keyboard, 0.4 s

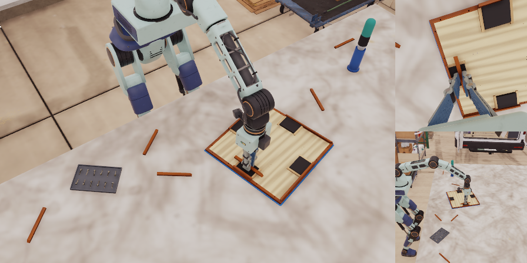R 152 1064 729, 0 100 0, 68 0 74, 9. Base. Camera 1099, -1 78 63, 100 1 0

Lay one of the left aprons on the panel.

> z15
